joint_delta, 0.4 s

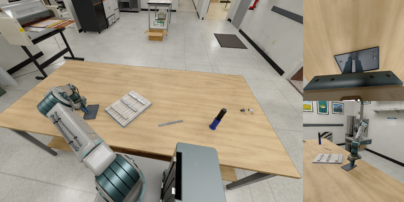R joints 28 73 -27 55 22 63 125, 553 -432 26, -15 -1 -99, 10 -99 -1, 9. Torso joints 533. Base. Head -80 47. Camera -62 71 785, 12 -67 -73, -98 -17 0

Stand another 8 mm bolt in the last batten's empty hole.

R500507501497501496501501 B500500500
